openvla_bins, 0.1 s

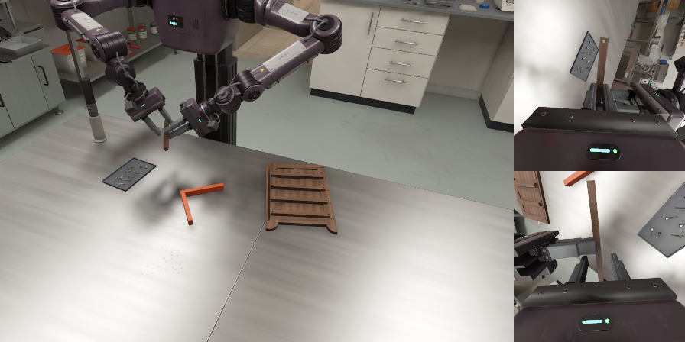R -292 -138 1147, 44 65 61, -88 46 15, 42. L -271 -120 1127, -88 46 14, -44 -66 -61, 11. Base. Camera 1490, 4 -80 -60

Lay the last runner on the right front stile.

128 128 128 128 128 128 102 128 128 128 128 128 128 0 128 128 128
